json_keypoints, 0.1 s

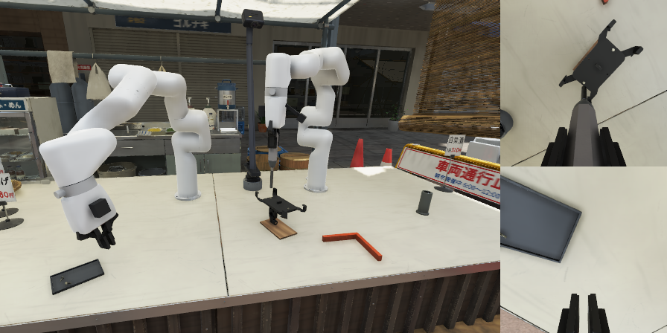R 560 -516 102, -2 23 -97, -81 57 15, 8. L 366 -1 326, 0 0 -100, 87 -50 0, 30. Camera 1206 -245 491, -94 18 -29, 18 98 2
{"right": {"points": [562.9, -544.3, 218.9, 571.6, -524.4, 100.1, 548.9, -508.5, 104.4]}, "left": {"points": [366.1, -1.0, 446.1, 387.5, -13.9, 326.1, 344.2, 11.2, 326.1]}}

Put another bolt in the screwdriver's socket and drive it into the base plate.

{"right": {"points": [575.0, -568.2, 215.3, 581.8, -560.1, 94.9, 564.2, -537.4, 98.9]}, "left": {"points": [366.2, -1.1, 447.0, 374.5, -6.4, 327.0, 357.2, 3.6, 327.1]}}
